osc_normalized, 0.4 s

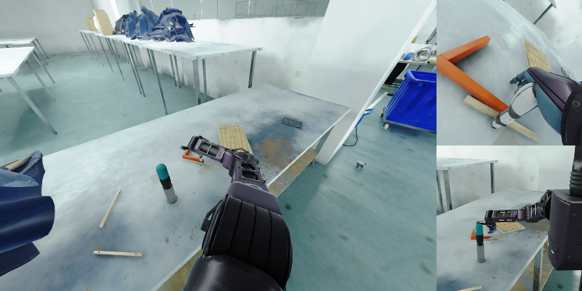R 361 -640 10, 0 0 -100, 1 -100 0, 57, tips 12 -8 104, 13 85 105, 5 36 62, -8 34 55, -18 33 50. Base. Head -70 39. Camera 79 -84 607, 26 -73 -63, -94 -33 0

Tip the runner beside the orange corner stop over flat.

[0.005, -0.020, 0.001, 0.000, 0.000, 0.000, -0.35, 0.000, 0.000, 0.000, 0.000, 0.000, 0.000, 0.000, 0.000, 0.000, 0.000, 0.000, 0.000, 0.000, 0.000, 0.000, 0.000, 0.000, 0.000, 0.000, 0.000]
